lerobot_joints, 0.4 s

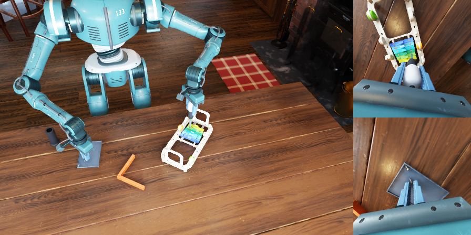R joints 45 33 -64 80 55 -83 94, 482 -202 22, 0 0 -100, -80 -60 0, 10. L joints 58 60 -66 103 74 -90 -32, 439 307 161, 0 0 -100, -95 -31 0, 34. Torso joints 446. Base. Camera 1309 -23 1074, -66 20 -72, 26 96 2
{"right_j1.pos": 45.5, "right_j2.pos": 33.0, "right_j3.pos": -63.7, "right_j4.pos": 80.5, "right_j5.pos": 54.6, "right_j6.pos": -82.9, "right_j7.pos": 94.3, "right_grip.pos": 9, "left_j1.pos": 58.1, "left_j2.pos": 59.8, "left_j3.pos": -66.1, "left_j4.pos": 103.5, "left_j5.pos": 74.3, "left_j6.pos": -89.5, "left_j7.pos": -31.6, "left_grip.pos": 31, "t1.pos": 445.5, "forward.pos": 0.0, "left.pos": 0.0, "turn_left.pos": 0.0}

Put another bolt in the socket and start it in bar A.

{"right_j1.pos": 49.0, "right_j2.pos": 33.7, "right_j3.pos": -64.4, "right_j4.pos": 79.1, "right_j5.pos": 57.2, "right_j6.pos": -84.2, "right_j7.pos": 80.0, "right_grip.pos": 12, "left_j1.pos": 57.6, "left_j2.pos": 59.8, "left_j3.pos": -66.4, "left_j4.pos": 103.2, "left_j5.pos": 73.8, "left_j6.pos": -88.7, "left_j7.pos": -31.7, "left_grip.pos": 0, "t1.pos": 445.1, "forward.pos": -0.1, "left.pos": -0.2, "turn_left.pos": 0.0}
